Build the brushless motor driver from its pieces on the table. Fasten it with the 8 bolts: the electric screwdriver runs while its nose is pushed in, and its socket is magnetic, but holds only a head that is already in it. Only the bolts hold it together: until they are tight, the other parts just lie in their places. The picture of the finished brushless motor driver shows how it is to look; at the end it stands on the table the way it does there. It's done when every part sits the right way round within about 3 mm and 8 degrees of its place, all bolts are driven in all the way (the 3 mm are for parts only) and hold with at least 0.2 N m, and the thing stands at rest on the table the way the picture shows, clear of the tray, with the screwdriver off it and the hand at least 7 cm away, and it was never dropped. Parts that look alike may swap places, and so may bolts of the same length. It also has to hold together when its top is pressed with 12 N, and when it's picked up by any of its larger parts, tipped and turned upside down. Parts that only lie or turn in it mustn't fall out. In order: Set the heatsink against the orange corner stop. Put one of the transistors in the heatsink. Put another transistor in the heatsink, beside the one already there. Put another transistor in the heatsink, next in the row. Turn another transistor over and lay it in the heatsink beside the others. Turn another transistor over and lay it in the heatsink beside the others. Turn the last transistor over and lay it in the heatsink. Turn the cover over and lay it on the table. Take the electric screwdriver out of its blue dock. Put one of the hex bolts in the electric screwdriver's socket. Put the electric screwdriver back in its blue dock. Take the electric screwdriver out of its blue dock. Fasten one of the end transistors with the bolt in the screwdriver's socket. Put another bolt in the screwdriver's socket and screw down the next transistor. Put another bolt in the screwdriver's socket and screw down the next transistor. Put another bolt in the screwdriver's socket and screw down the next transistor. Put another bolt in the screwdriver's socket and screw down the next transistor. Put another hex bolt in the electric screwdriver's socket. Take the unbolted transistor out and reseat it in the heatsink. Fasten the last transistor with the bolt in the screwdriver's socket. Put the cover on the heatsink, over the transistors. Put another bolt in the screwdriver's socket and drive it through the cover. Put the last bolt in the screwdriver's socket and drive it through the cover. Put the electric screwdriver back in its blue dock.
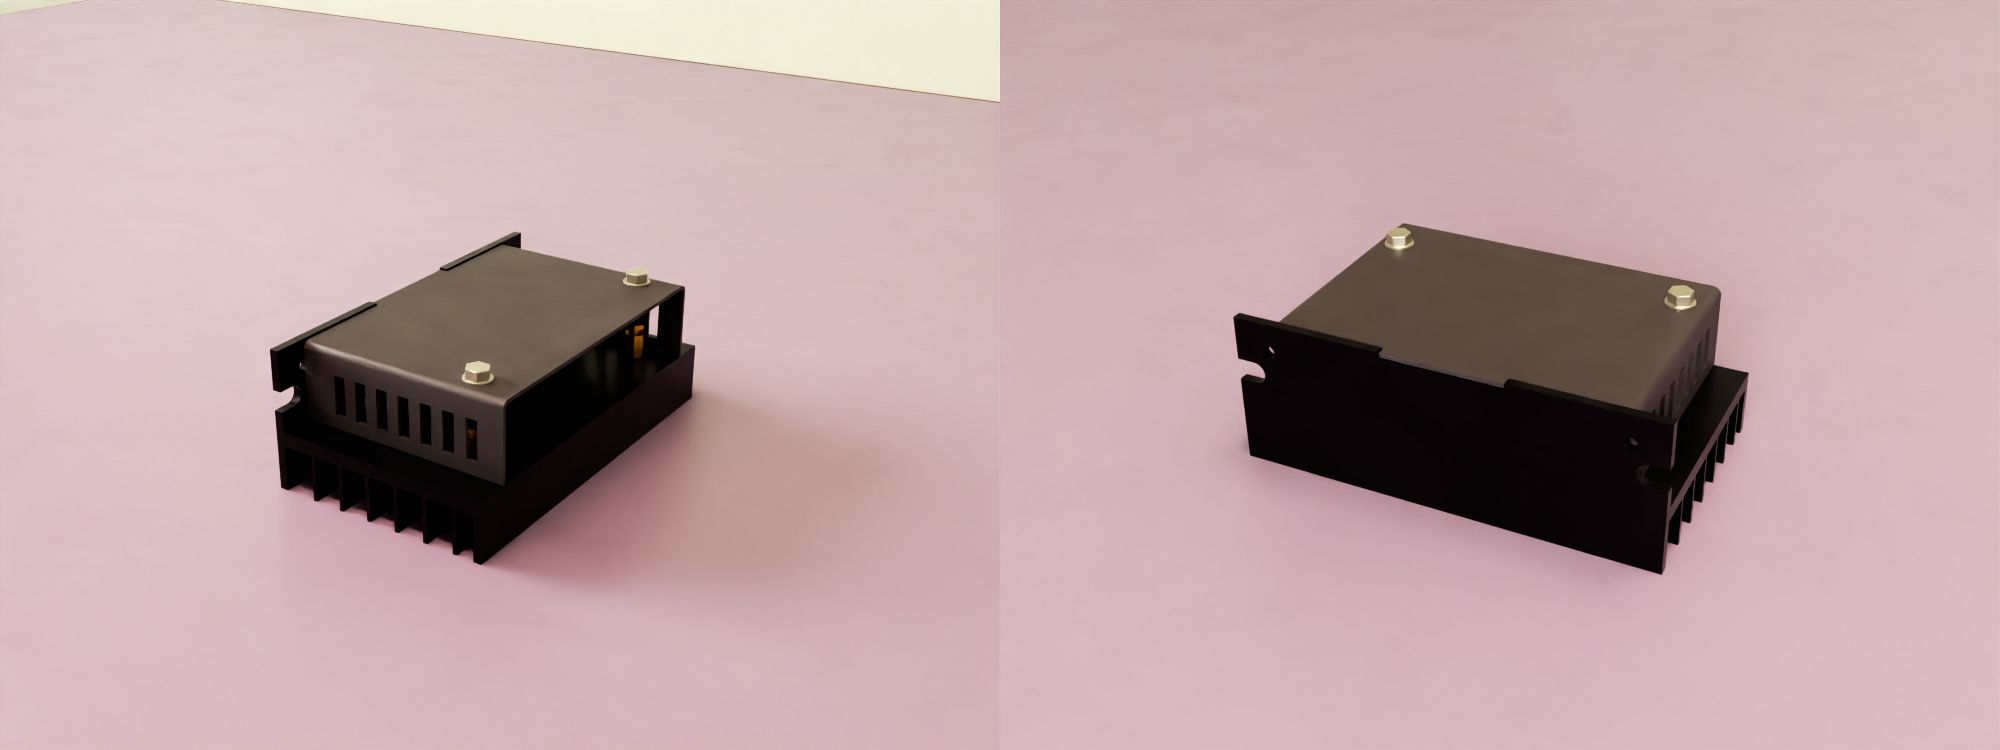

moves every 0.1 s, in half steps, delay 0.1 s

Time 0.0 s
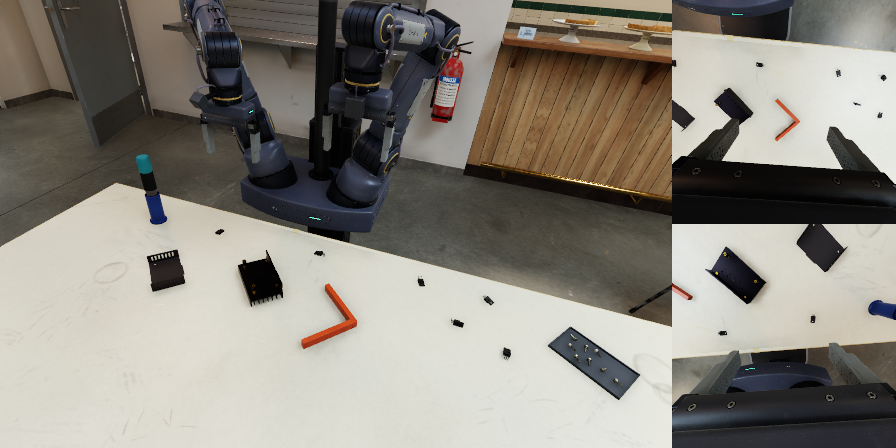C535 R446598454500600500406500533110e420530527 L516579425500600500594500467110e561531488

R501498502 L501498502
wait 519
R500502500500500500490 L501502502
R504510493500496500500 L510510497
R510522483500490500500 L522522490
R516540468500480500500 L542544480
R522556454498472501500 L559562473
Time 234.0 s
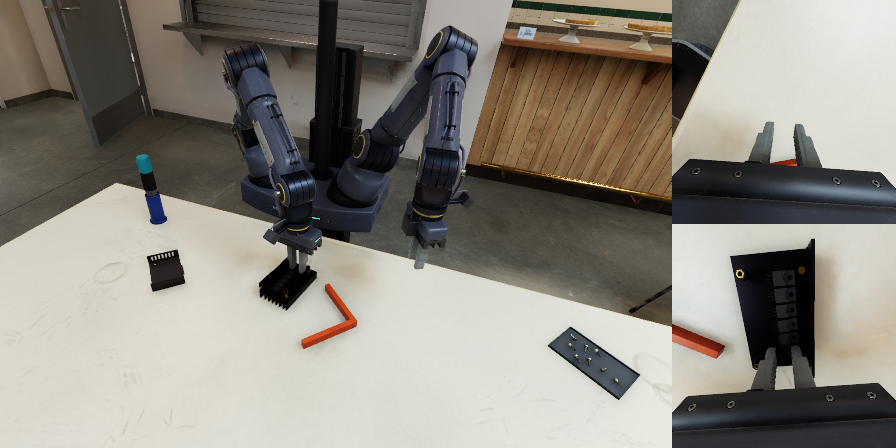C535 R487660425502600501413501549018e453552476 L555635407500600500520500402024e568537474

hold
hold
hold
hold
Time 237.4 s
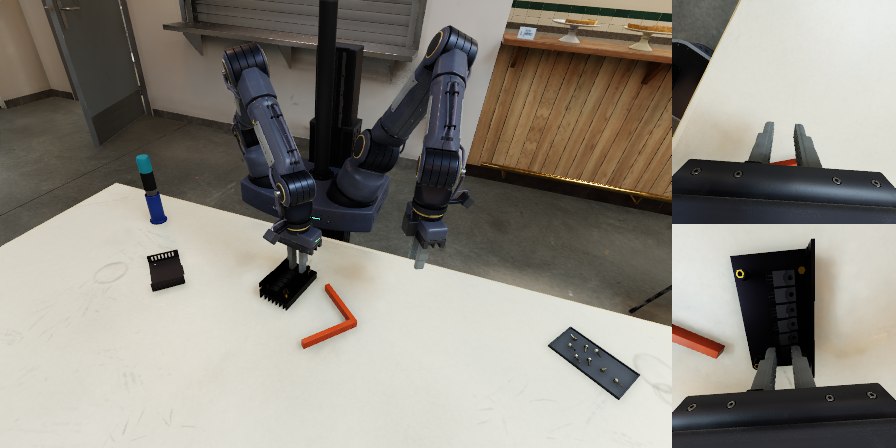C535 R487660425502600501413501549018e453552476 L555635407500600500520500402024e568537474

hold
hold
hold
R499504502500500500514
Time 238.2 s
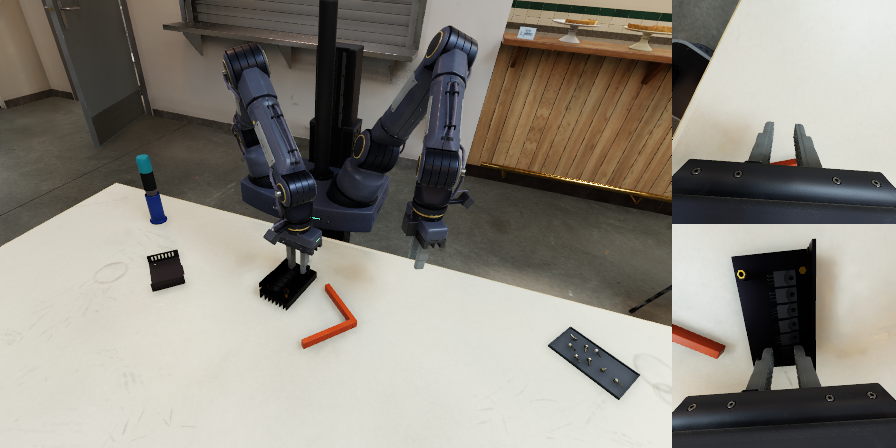C535 R487660425501600501413501549027e453552476 L555635407500600500521500402024e568537474

R497484505 L481494505506480515540
R499466502499498498540 L473492506511470524540
R488456503500496500540 L467490507516462529540
R474454503500494500540 L465488508519460532534
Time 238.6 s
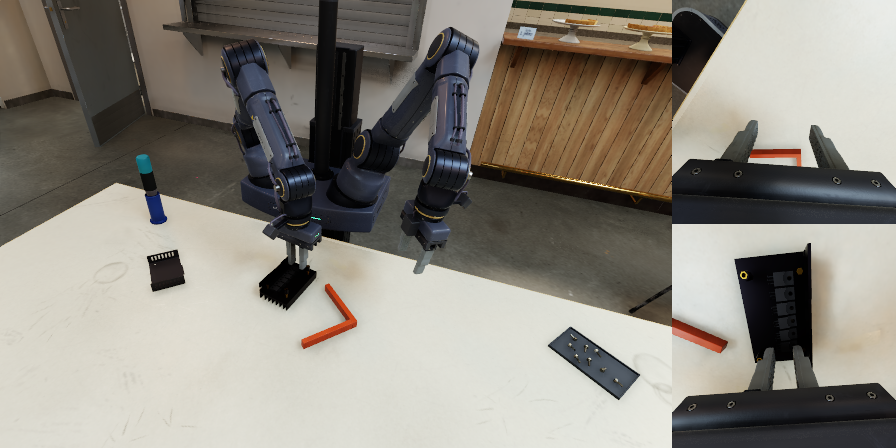C535 R487655426502600501413501549022e452550478 L551634408486599505536509407071e569537474

R450464506500486500540 L463488508524458533500
R426478510500476500540 L463488508525458530500
R409492515500470500540 L462488506527460530500
R400498516498466501536 L463488508529462529500
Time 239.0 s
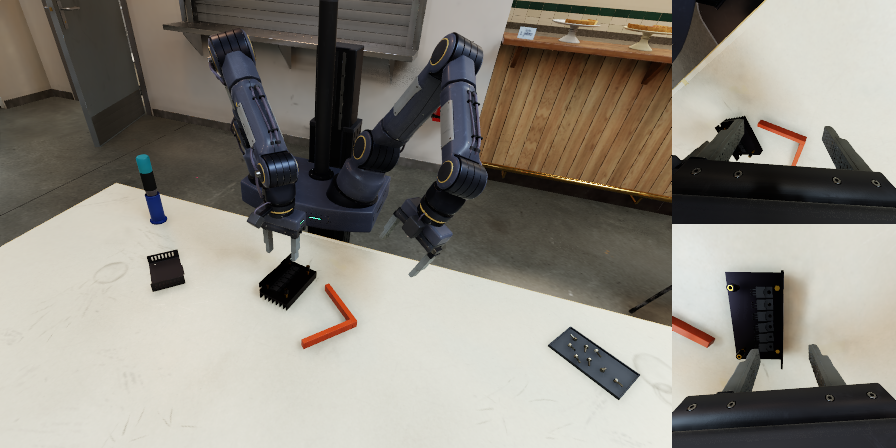C535 R477649426502600501408501540060e444545482 L544632409465593512555531423098e571539471

R394500513498466501500 L465486508533464528500
R391498512500466500500 L465484508537464527500
R389496513500466500500 L463482508539466527500
R394496513499466502500 L463482508539468527500
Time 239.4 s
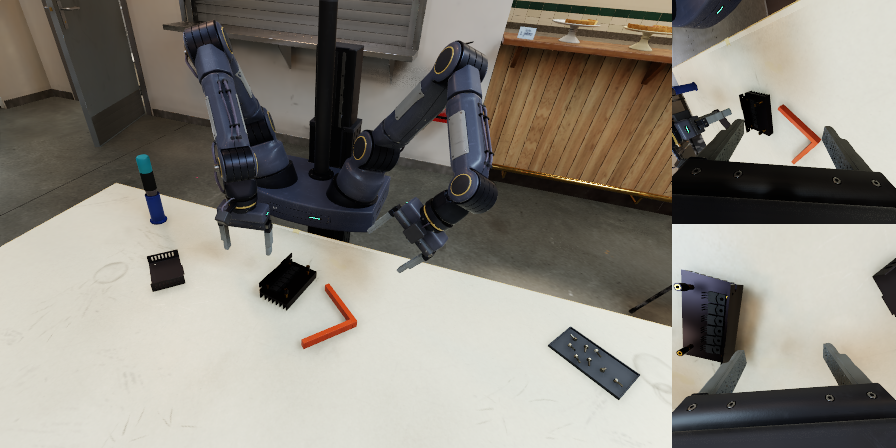C535 R453649429502600500401502513096e430543486 L536629410440577521564562454098e573542466

R394496513499468502500 L465484508541470526500
R391498512501466502500 L467484507544472525500
R393500511500466500500 L467484507544476525500
R391500512500466500500 L469484507546476524500
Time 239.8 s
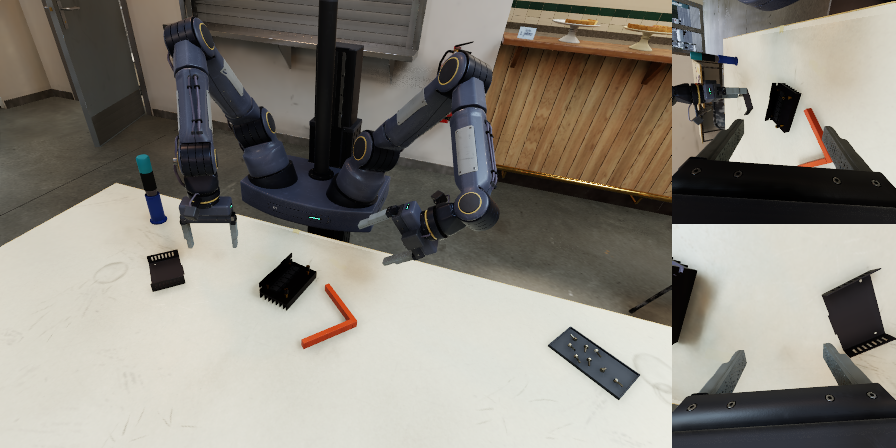C535 R431648431501600500401501489096e418543492 L529626412423557527557582489098e575547461

R393500511498468501500 L469484507548480522500
R395500511499468502500 L469482507550482521500
R405502508501470502500 L468482505550486521500
R420508510501472502500 L470482504550488523500
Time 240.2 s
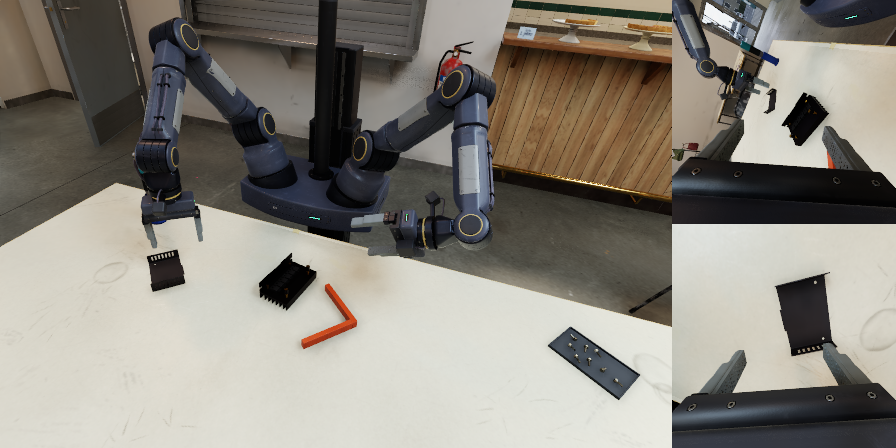C535 R409649433501600500406501466096e407545497 L522622413411534531542587527098e576552455

R442512508500480500500 L470482504550490523500
R467512507 L473482506550492521500
R487508504 L477484507542496515500
L485490504528500511500
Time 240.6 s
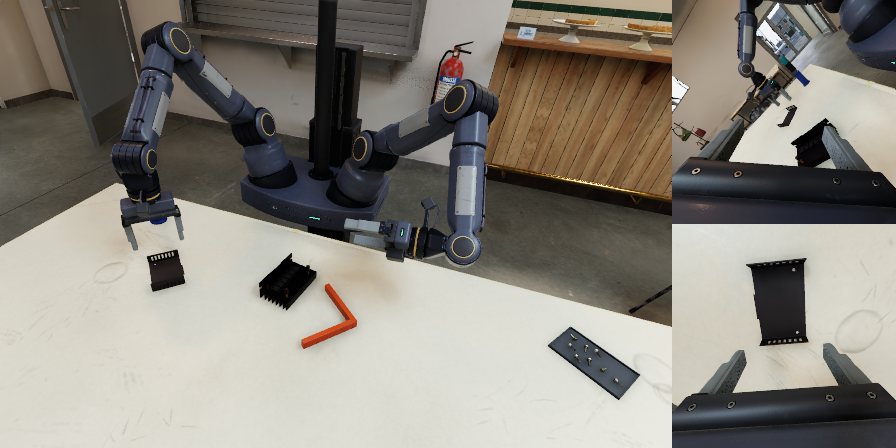C535 R398651434501600500411501455096e401547499 L516619413406508533527576559098e578558450

L490494503517500508500
R501500502
hold
hold
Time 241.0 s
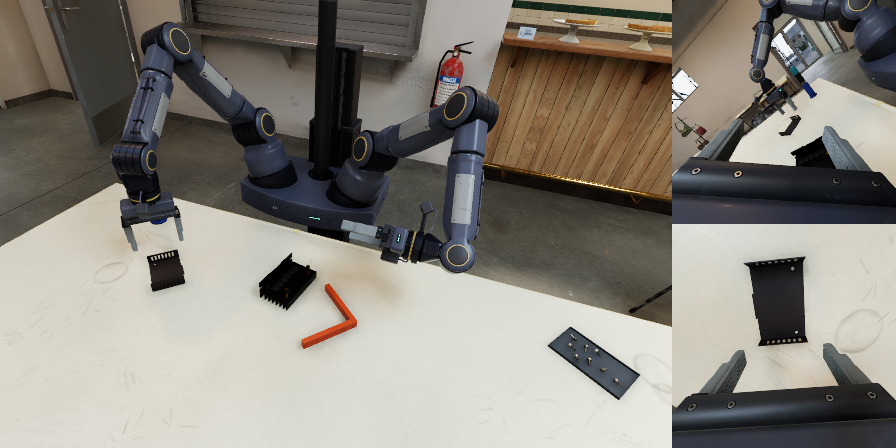C535 R398652434501600500410501456096e401547498 L514618413406500533523571567098e578561447

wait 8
R499502502
R499510502
R499520504
R502534506
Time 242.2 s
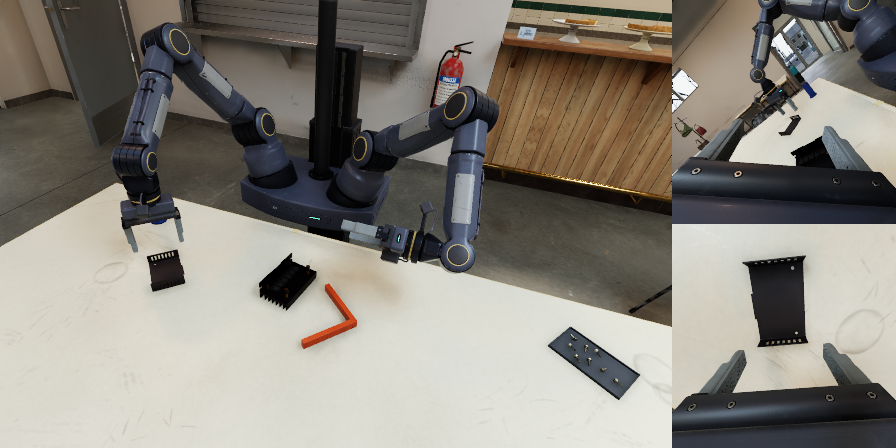C535 R398653434501600500410501456096e401548498 L515618413406500533523571567098e578561447

R502542506
R499546504
R499540502
R501530502
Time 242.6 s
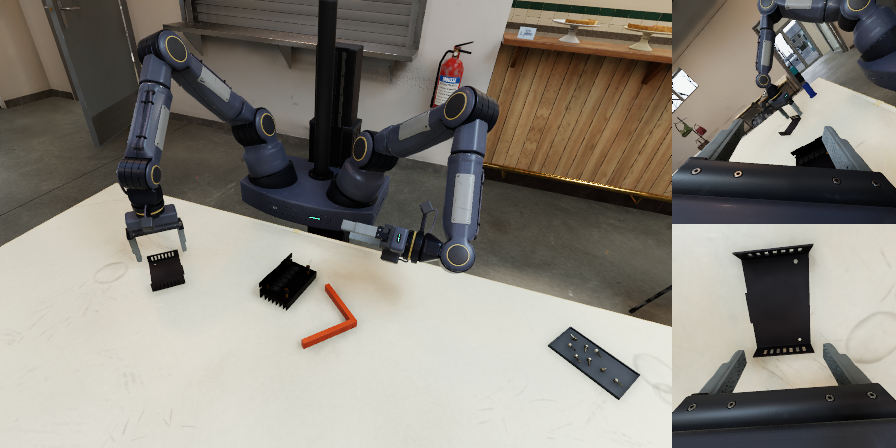C535 R398661435501600500410501456096e400551494 L515618413406500533523571567098e578561447

R501518502
hold
hold
hold
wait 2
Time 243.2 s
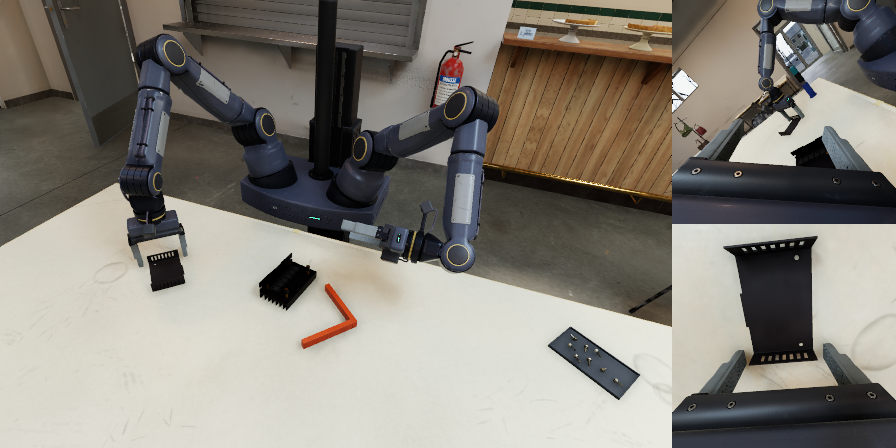C535 R398665435501600500410501456096e399553492 L515618413406500533523571567098e578561447

R501500502
R501500502498498501460
R501500502498498501460
R501498502500500500460
hold
R500498500500500500460
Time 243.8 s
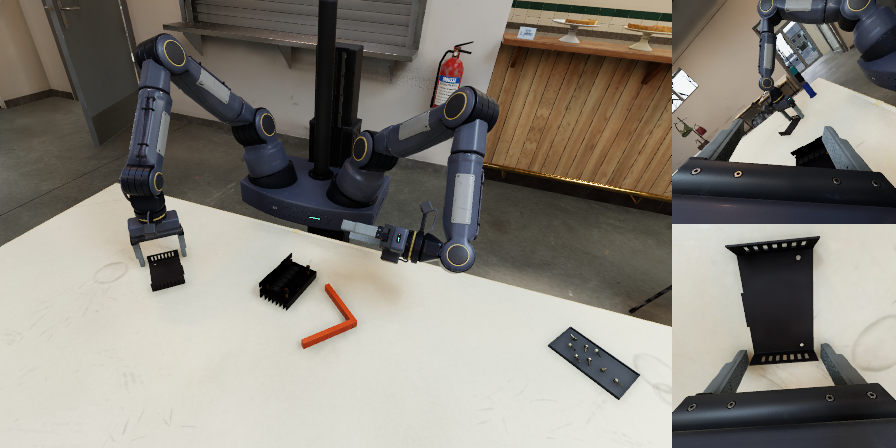C535 R398665435500600499411500455090e399553492 L515618413406500533523571567098e578561447

R498498501500500500490
R500498500500500500490
R501490502500500500490
R502480499
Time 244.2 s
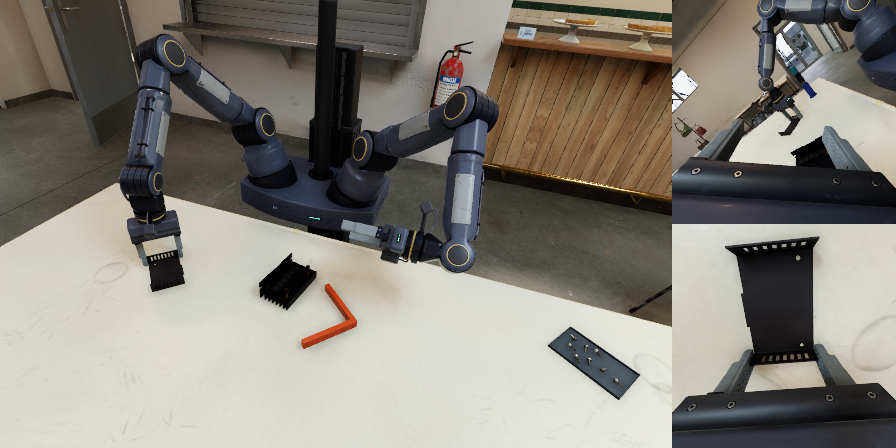C535 R398665435501600500411500455074e399553492 L515618413406500533523571567098e578561447

R500460500
R500444500
R500436500
R500440500
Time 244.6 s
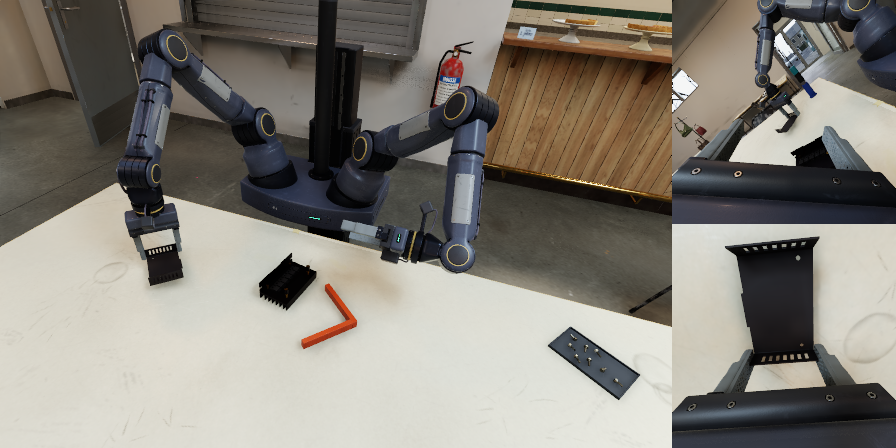C535 R398658434500600500411500455074e401550496 L515618413406500533523571567098e578561447

R498452501
R498468501
R500482500
R501492502
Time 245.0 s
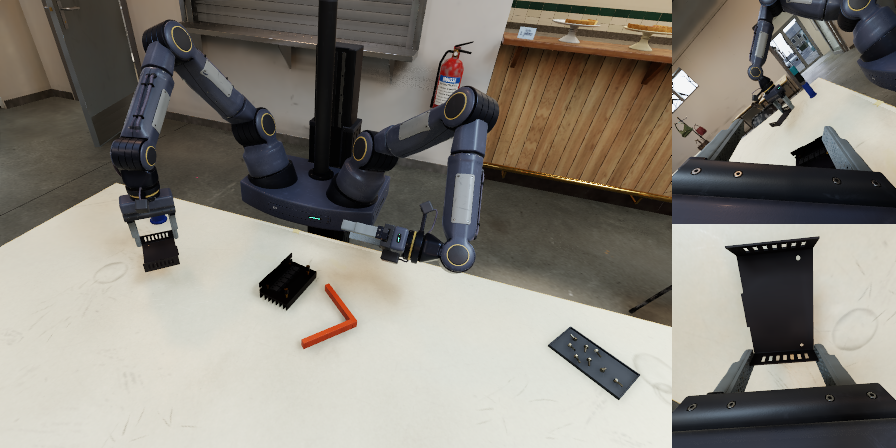C535 R398648434500600500411500455074e402546500 L515618413406500533523571567098e578561447

hold
hold
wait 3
L497498503
R501488502 L488498508
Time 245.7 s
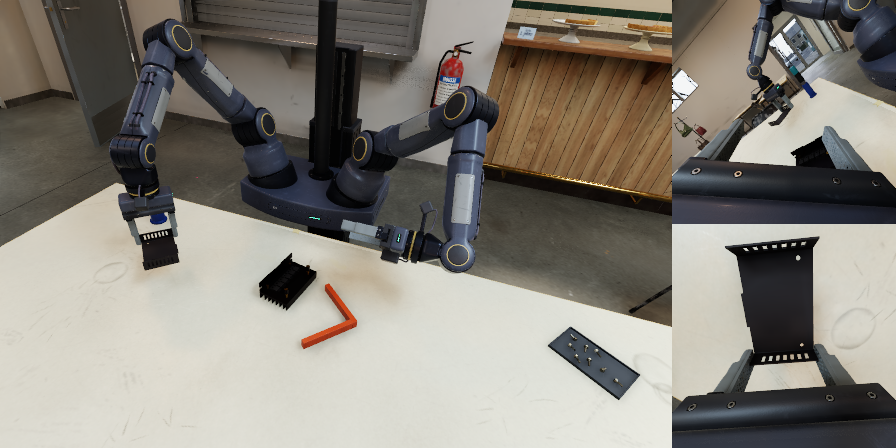C535 R398648434500600500411500455074e402546500 L514618413406500533523571567098e578561447

R501476502 L472496512
R503456503 L448496521
R507444504498502499500 L427498529
R520444505495512489500 L416500532
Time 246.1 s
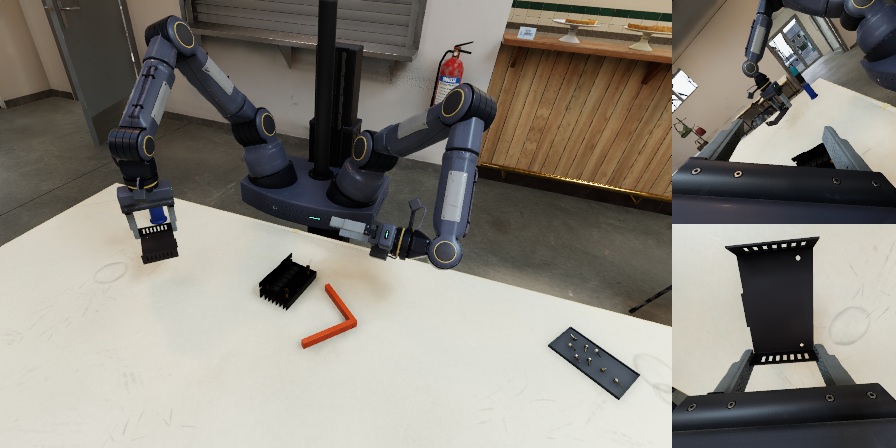C535 R399641434500600500411500455074e403544502 L507618416406500533523571567098e576559447

R535454505493524477500 L411502531
R549466505493534467500 L407500532
R557476505494536462500 L412498533
R561478504495538460500 L414498533
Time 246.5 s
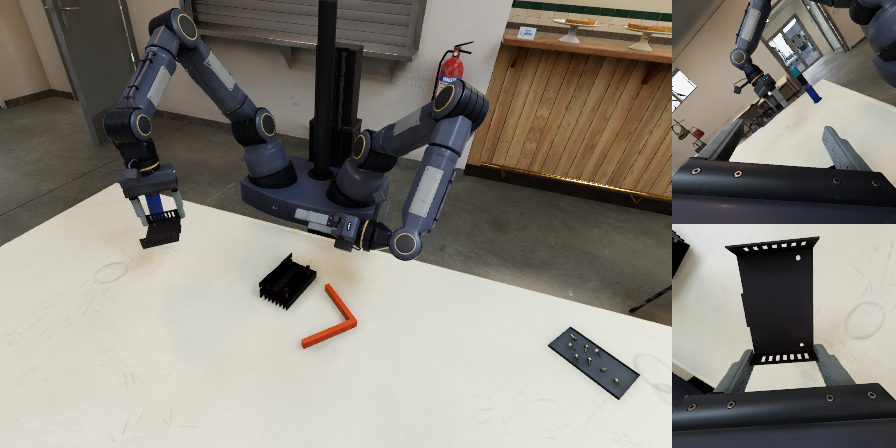C535 R407633435517598494405515472074e403541509 L488618423406500533523571567098e571558446

R562478505499538459500 L421500530
R562478507501538458500 L440498523
R564478507502536456500 L461498517
R562476507504534455500 L482498509
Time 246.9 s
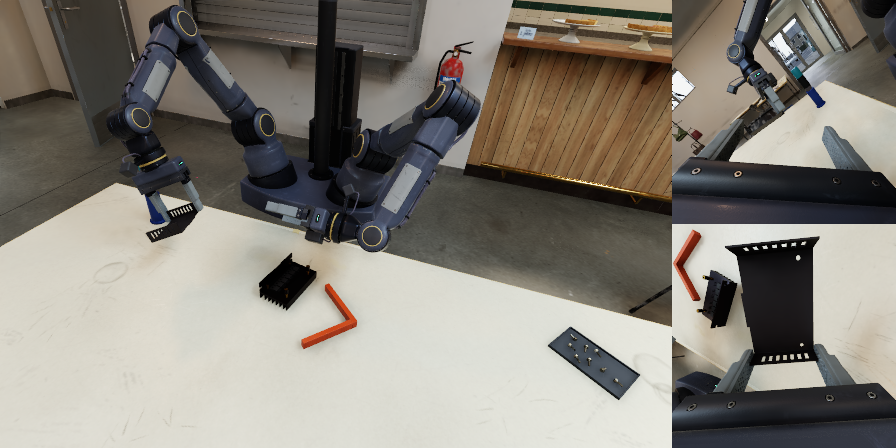C535 R420629436542589485409542498074e402540514 L473618428406500533523571567098e566558443

R560476508506532455500
R560474508510532454500
R558474507512530453500
R560474506514528453500
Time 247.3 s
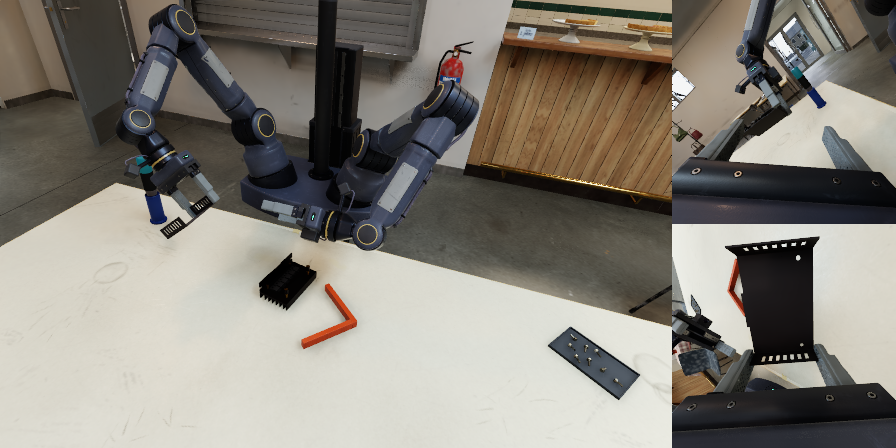C535 R432624437565573477430568521074e400540517 L472618428406500533523571567098e565558443

R560474506516526452500
R560474508517524451500
R557474509517520451500
R558472508519518451500
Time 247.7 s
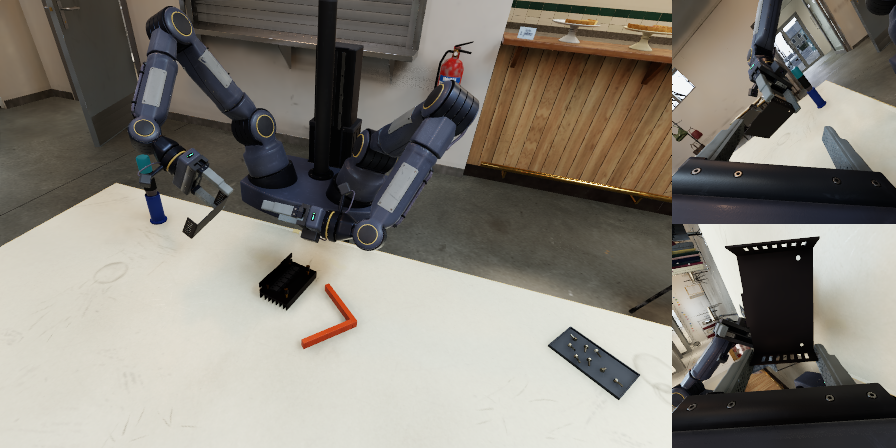C535 R445619438581551471462583540074e398541518 L472618428406500533523571567098e565558443

R557472509519516451500
R557470511521512450500
R557470509523510450500
R554470508522508452500e473532477
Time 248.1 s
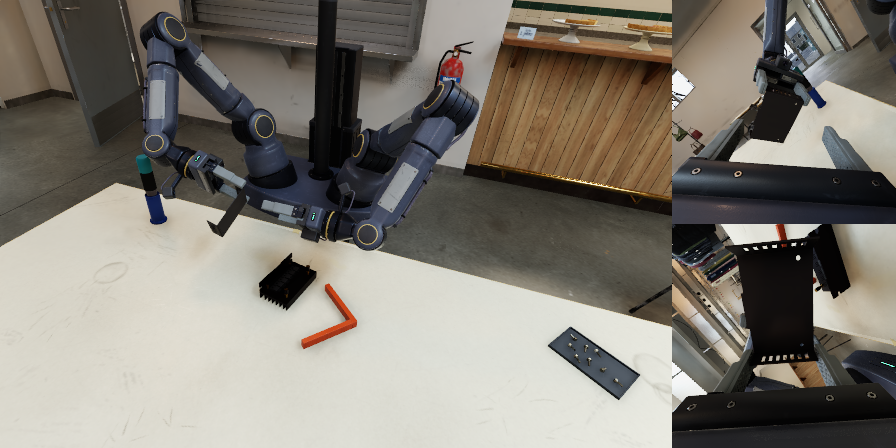C535 R457613440592524468498583556074e394545516 L472618428406500533523571567098e565558443

R548474507520506455500
R535480507515502465500
R524486504510500476500
R513494503
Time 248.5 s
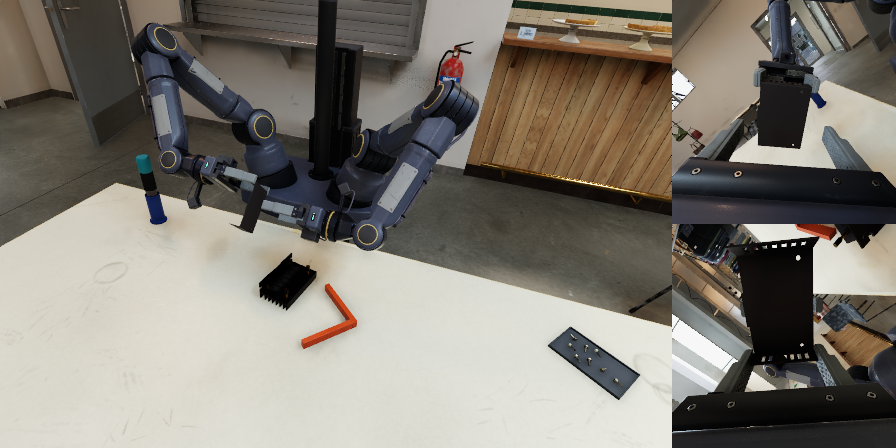C535 R465609440594503466521573565074e389551511 L472618428406500533523571567098e565558443

R505498503501500496500
R501498504
hold
hold
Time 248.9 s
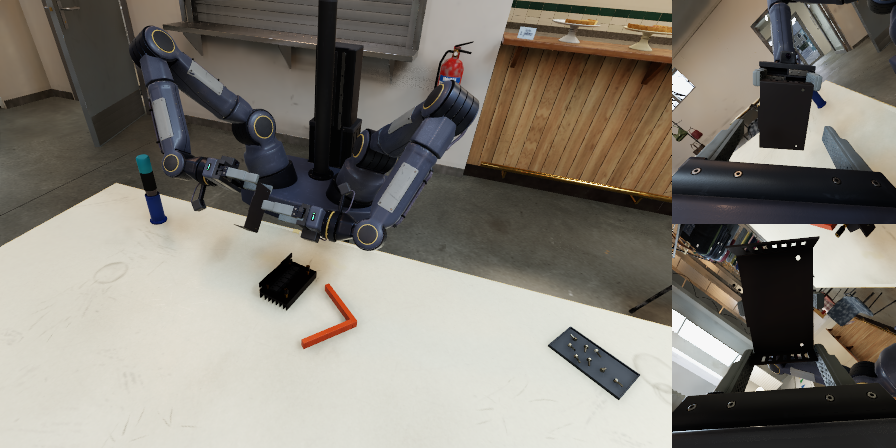C535 R466608441594499466524570567074e388552509 L472618428406500533523571567098e565558443

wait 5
L499498502
L493498504
L483498507
L472498510501500498500
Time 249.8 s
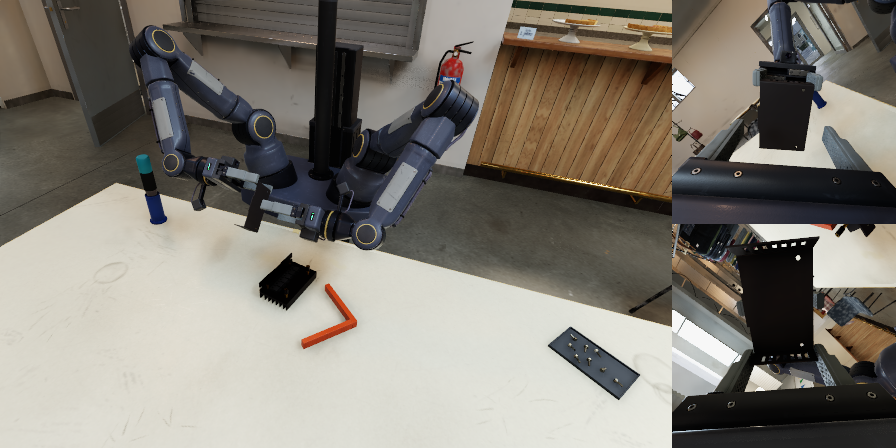C535 R466608441594499466524570567074e388552509 L471618429406500533523571567098e565558443

L465498514
L463498515
L468498513
L477498508
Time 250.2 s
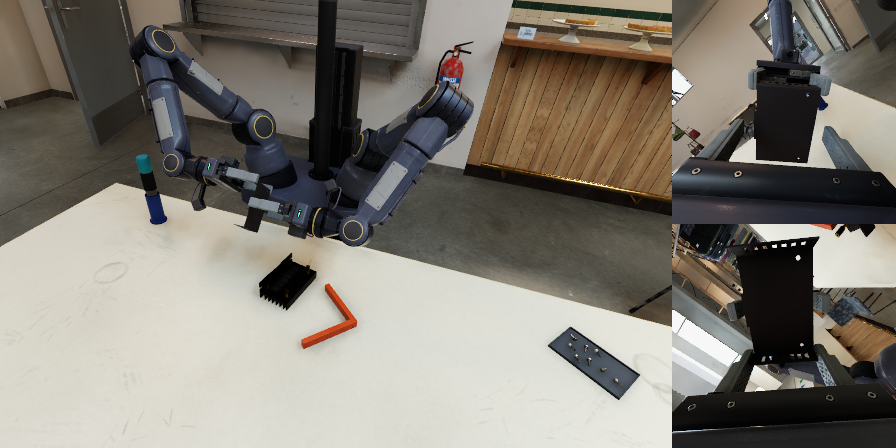C535 R466608441594499466524570567074e388552509 L464618431406501533524570567098e562558441

L487498506
hold
L499498502
hold
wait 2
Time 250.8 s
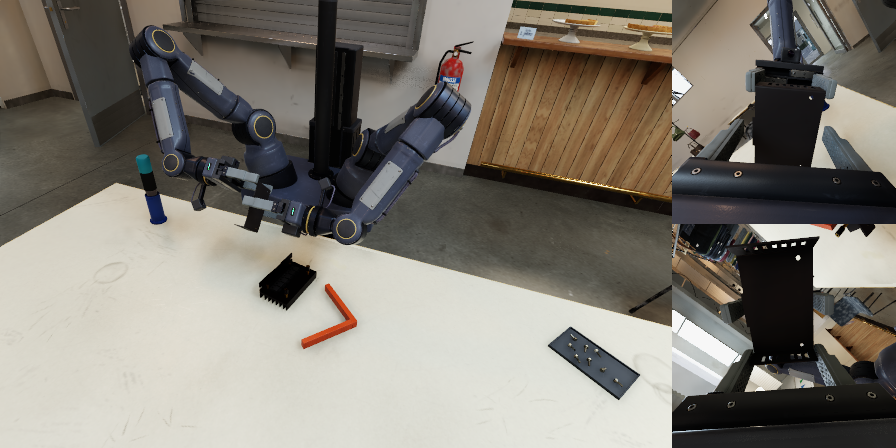C535 R466608441594499466524570567074e388552509 L461618432406501533524570567098e560558440

hold
L501500502500500500492
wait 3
L501498502500500500492
hold
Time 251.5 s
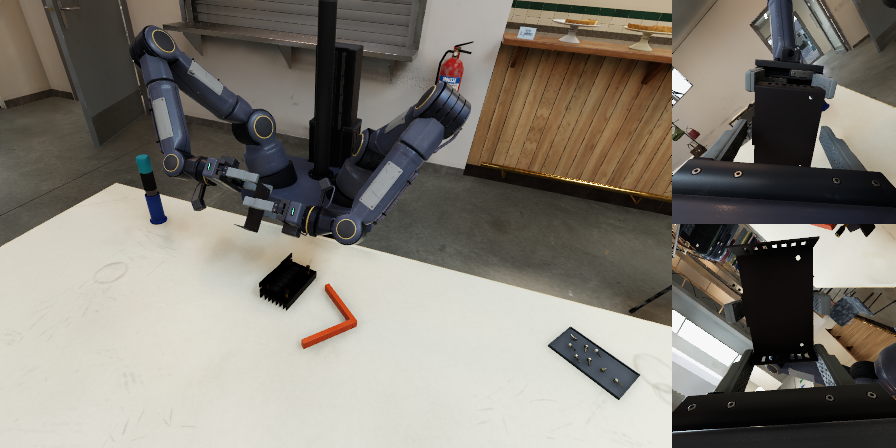C535 R466608441594499466524570567074e388552509 L461618432406501533524570567084e560559440

L501498502500500500492
hold
L502498501500500500492
hold
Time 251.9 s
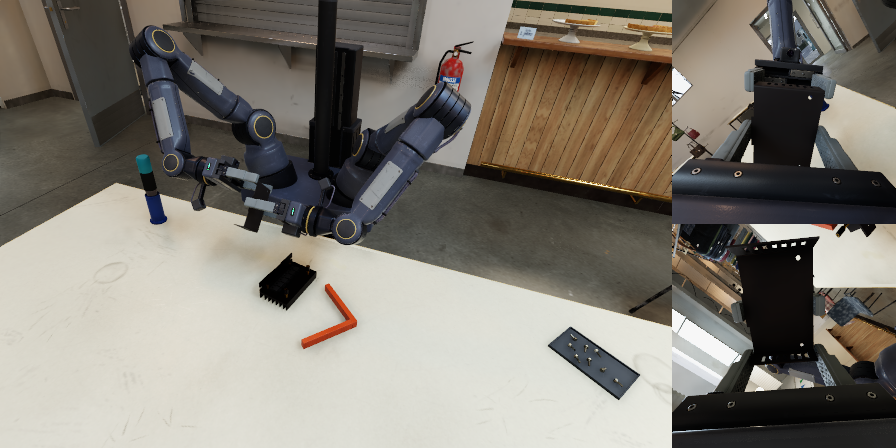C535 R466608441594499466524570567074e388552509 L461618432406501533524570567076e560559440

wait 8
R501500502501500502518
hold
hold
hold
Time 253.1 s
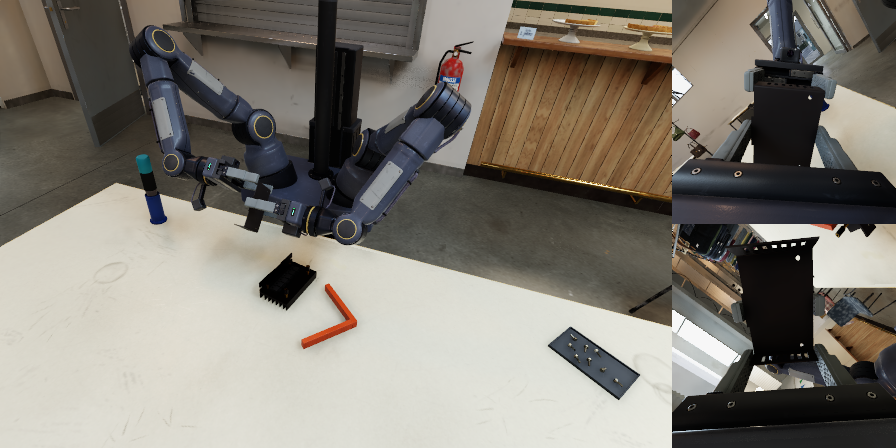C535 R467608441594500466524570567082e388552509 L461618432406501533524570567076e561559440

L499498502
hold
R499498502
R491498505
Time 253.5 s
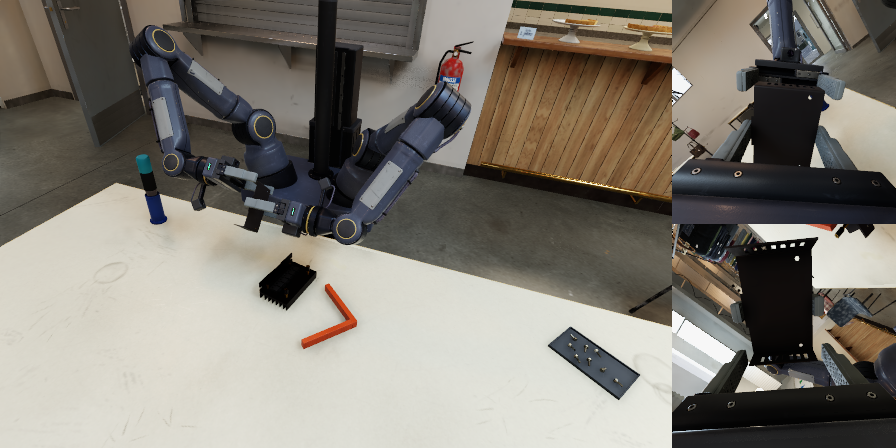C535 R466608441594500466524570567092e388552510 L461618432406501533524570567076e560558440

R480500510 L502498501
R461500517 L510498499
R444500522 L520500496498500501500
R436502524503500510500 L533504493493500496500
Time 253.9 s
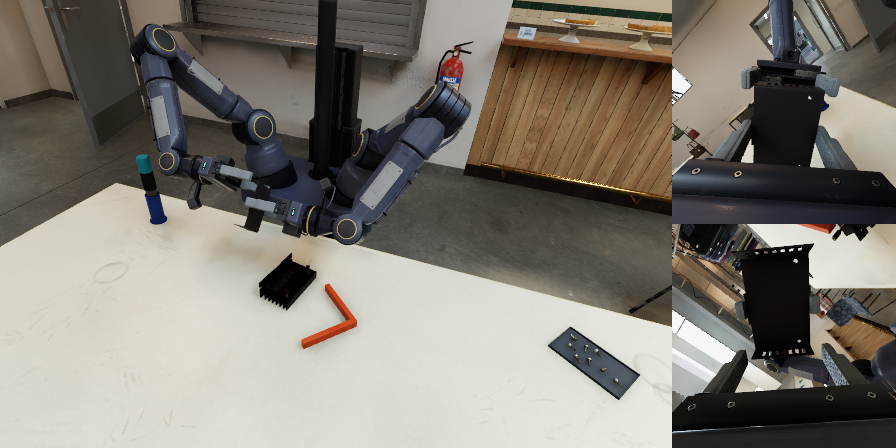C535 R462608442594500466524570567092e388551512 L462618431406501533524570567076e561558440

R436506524508500523500 L547510491487500489500
R440506523512500536500 L559518494474502480500
R443508518516500541500 L562526499463504471500
R444510516517500545500 L565528500459506466500
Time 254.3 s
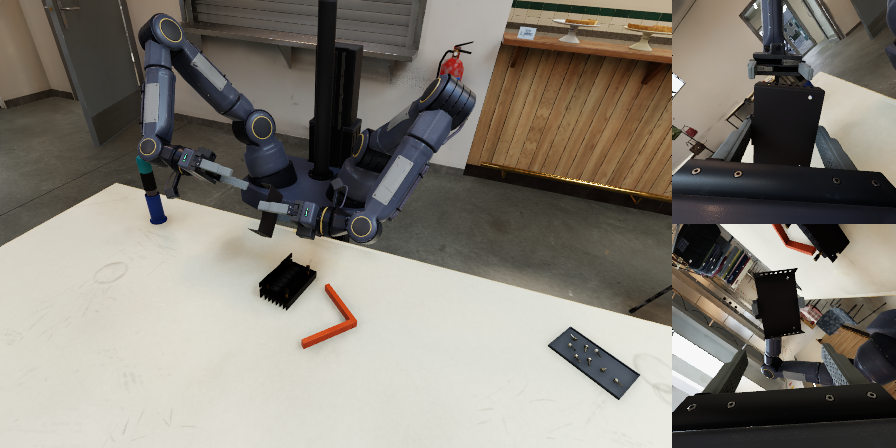C535 R450609446594511466517570570092e392545521 L469619430406508533528573562076e564554445

R445512518517500547500 L565530500459508464500
R443510518515500548500 L566530500459512464500
R441508519516500548500 L565530500459514466500
R438508517516498548500 L566530500461516463500
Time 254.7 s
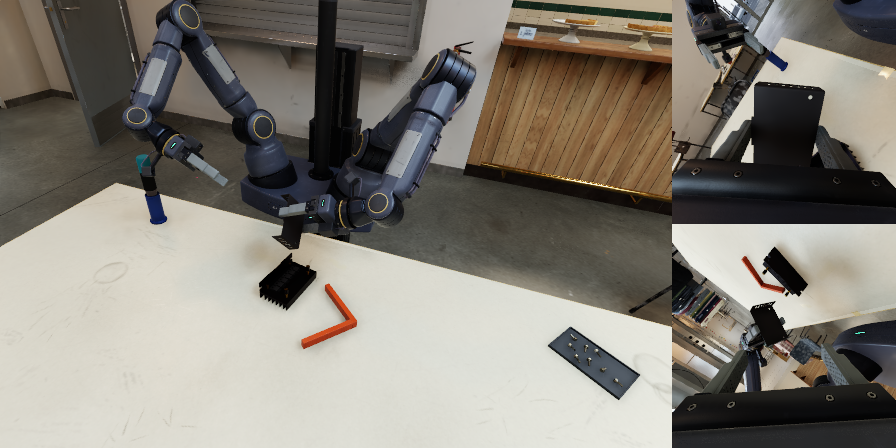C535 R437612450583548470493562578092e401537530 L484627429415543530552578534076e564544457

R441508519517500545500 L567530502462516463500
R439508519517500545500 L566528500464520462500
R439506519515500546500 L566526500467522464500
R437506520516500548500 L566526500466524462500
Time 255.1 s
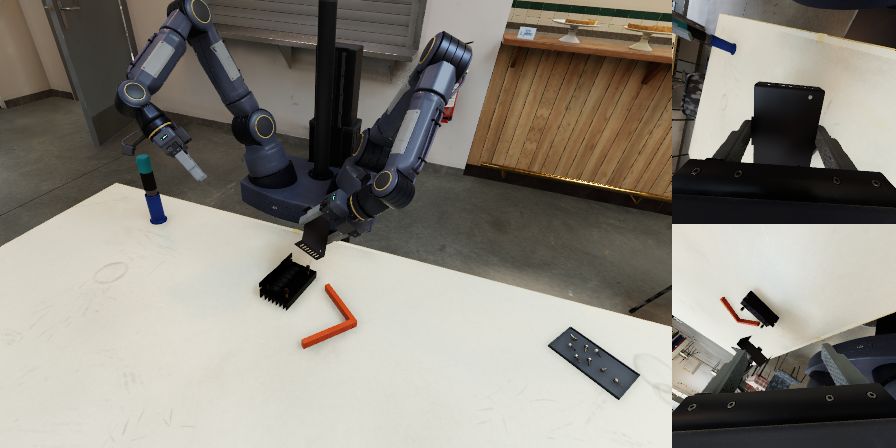C535 R424614454562575478474546585092e407534534 L498633429433571523574567506076e564538467

R437506520517500547500 L568524499468524461500
R436504522517500547500 L570524499472524460500
R437504520517500545500 L569522501474526460500
R439502521515500546500 L569524501476528459500
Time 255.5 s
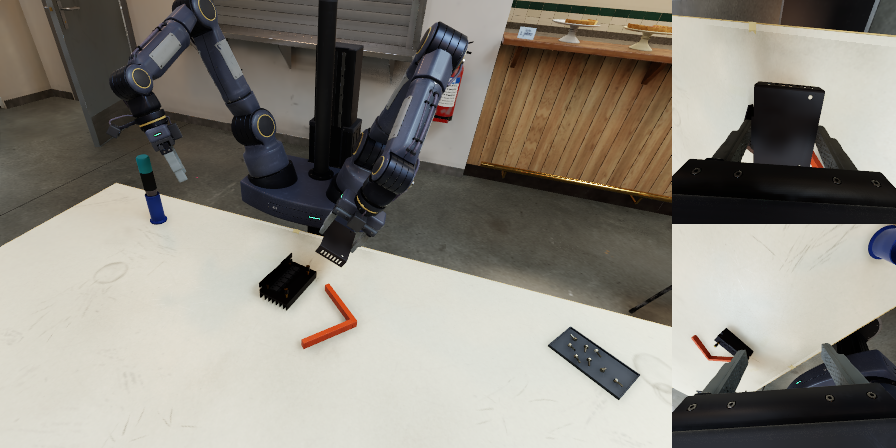C535 R412615457537592487463528589092e409533536 L510638429456588515587546482076e563535474

R441502521514498542500 L569524501478528458500
R455500517511498532500 L565526500480526460500
R470502511508500523500 L556528499483526463500
R487500506503500512500 L537534500491516476500
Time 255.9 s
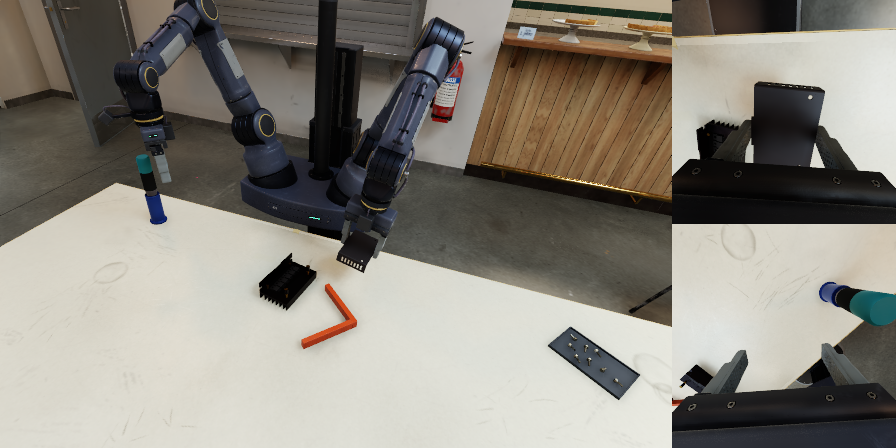C535 R399616461505600498457504590092e410532536 L527644428489599503589511456076e561533477

L519542503
R501500502501500502500 L508536506
R501500502 L504526505
L501512502
